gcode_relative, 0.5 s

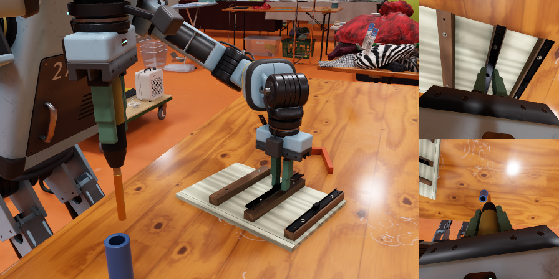R 409 -307 297, 0 0 -100, 31 -95 0, 32. L 532 91 50, 0 0 -100, 95 -31 0, 15. Base. Camera 719 -698 471, -38 85 -37, 91 41 -2

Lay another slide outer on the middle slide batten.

T1 G91 G1 X0.0 Y0.0 Z0.0 A0.0 B0.0 C0.0 S0.0
T2 G91 G1 X1.3 Y-0.3 Z-9.3 A0.0 B0.0 C0.0 S0.0
